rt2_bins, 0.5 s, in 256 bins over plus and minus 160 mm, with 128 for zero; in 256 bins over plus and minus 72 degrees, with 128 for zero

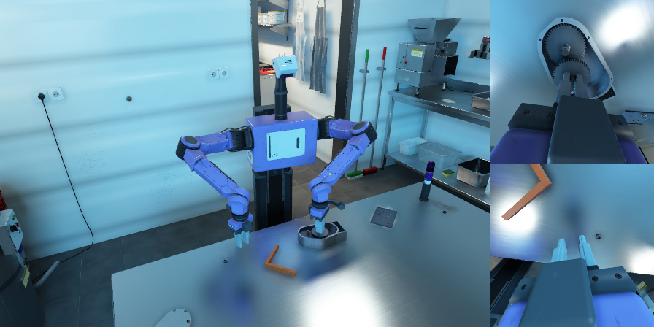R 501 -319 87, 0 1 -100, 49 -87 -1, 26. L 493 28 72, 0 5 -100, -69 72 4, 11. Base. Camera 1581 -510 964, -88 18 -43, 22 97 -5

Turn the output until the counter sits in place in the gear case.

0 128 128 128 128 128 128 184 129 127 128 127 128 116 255 128 128 128
